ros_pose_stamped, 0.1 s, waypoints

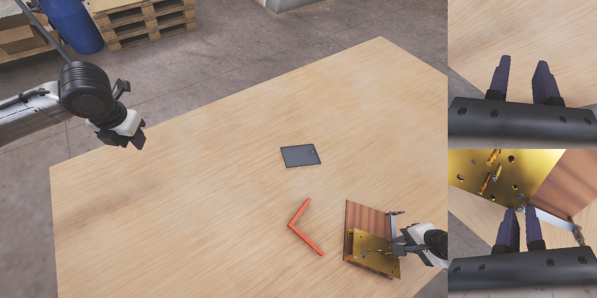R 240 -554 58, 2 -4 -100, 94 35 0, 12. L 451 250 275, 0 1 -100, -12 -99 -1, 32. Base. Head 2 62. Camera 224 2 672, 47 2 -88, 3 -100 0
right_pose: {position: {x: 0.2396, y: -0.5543, z: 0.0578}, orientation: {x: 0.570, y: 0.821, z: -0.012, w: 0.021}}
right_gripper: {position: 0.0123}
left_pose: {position: {x: 0.4512, y: 0.2504, z: 0.2748}, orientation: {x: -0.998, y: 0.061, z: -0.002, w: 0.003}}
left_gripper: {position: 0.0322}
base: {forward: 0.0000, left: 0.0000, turn_left: 0.000}
head: {pan: 0.035, tilt: 1.083}

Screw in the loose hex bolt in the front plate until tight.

right_pose: {position: {x: 0.2456, y: -0.5504, z: 0.0578}, orientation: {x: 0.342, y: 0.939, z: -0.006, w: 0.023}}
right_gripper: {position: 0.0093}
left_pose: {position: {x: 0.4511, y: 0.2506, z: 0.2754}, orientation: {x: -0.998, y: 0.063, z: -0.001, w: 0.003}}
head: {pan: 0.032, tilt: 1.082}
